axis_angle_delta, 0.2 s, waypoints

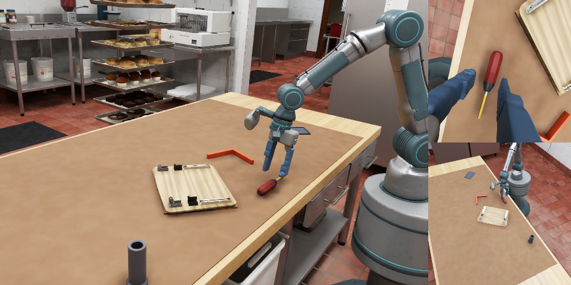R 416 336 77, 12 14 -98, 99 1 12, 46. Base. Camera -102 1410 609, 53 -77 -36, -81 -59 7

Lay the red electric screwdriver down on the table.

position: -0.1 0.0 2.5; rotation: -0.35 0.85 0.40 0.1
